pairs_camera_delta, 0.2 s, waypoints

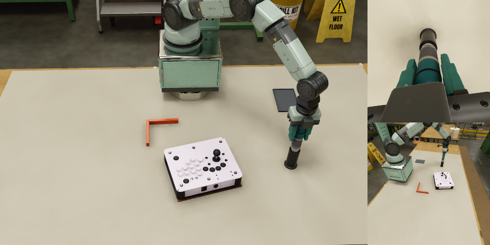R 398 46 1401, 0 72 69, -100 6 -6, 40. Camera 1168, 0 -72 -70

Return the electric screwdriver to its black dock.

position x=+0 y=+0 z=+0 rotation rx=+0.1 ry=-0.1 rz=+0.1 grip=+16
